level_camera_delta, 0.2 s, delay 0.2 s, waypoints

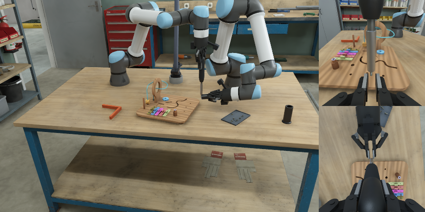R 201 503 1465, 1 100 0, -43 0 -90, 30. L 232 697 1454, -90 22 37, 37 -1 93, 12. Camera 796, -2 46 89, 100 5 0

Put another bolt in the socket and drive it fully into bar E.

R477485501500500500490 L530503480481506496500
